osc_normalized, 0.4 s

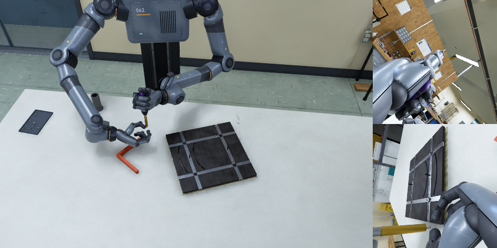R 488 -63 91, -58 81 6, 65 51 -57, 2, tips 17 33 108, 25 60 109, 6 44 75, -13 41 66. L 479 -118 281, -5 -96 26, -97 -1 -23, 0, tips 69 -94 79, 25 -47 84, 6 -36 73, -13 -37 72. Base. Camera 1411 43 1087, -69 5 -73, 7 100 0

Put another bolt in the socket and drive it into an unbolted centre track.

[0.000, 0.000, 0.000, 0.000, 0.000, 0.000, 0.96, 0.000, 0.000, 0.000, 0.000, 0.000, 0.000, 0.000, 0.000, 0.000, 0.000, 0.000, 0.000, 0.003, 0.000, 0.039, 0.000, 0.000, 0.000, 1.00, 0.000, 0.000, 0.000, 0.000, 0.000, 0.000, 0.000, 0.000, 0.000, 0.000, 0.000, 0.000, 0.000, 0.000, 0.000]
